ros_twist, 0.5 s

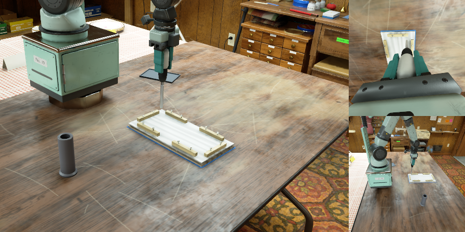R 331 100 190, -1 0 -100, -12 99 0, 35. Camera 1155 -823 655, -57 68 -46, 75 66 5

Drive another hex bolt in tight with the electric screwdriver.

twist: {linear: {x: 0.051, y: 0.040, z: -0.003}, angular: {x: 0.00, y: 0.00, z: 0.00}}
gripper: {position: 0.025}
